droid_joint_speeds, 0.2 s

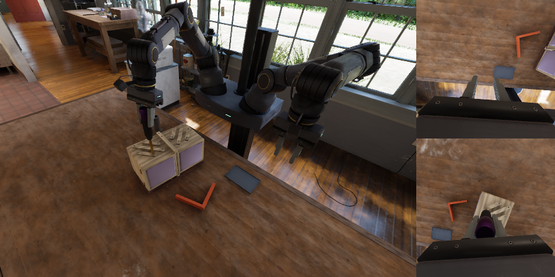R joints -28 56 -7 52 -15 70 13, 625 5 334, 18 4 -98, 25 -97 0, 29. L joints 68 40 79 81 121 -92 -173, 452 440 343, 0 0 -100, 0 -100 0, 36. Torso joints 588. Base. Camera 899 502 725, -59 -47 -65, -65 76 5

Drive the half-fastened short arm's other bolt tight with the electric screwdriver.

[0.00, 0.01, 0.00, 0.00, 0.00, -0.01, 0.00, 0.82, 0.00, 0.00, 0.00, 0.00, 0.00, 0.00, 0.00, 0.67, 0.000, 0.000, 0.000, 0.00]
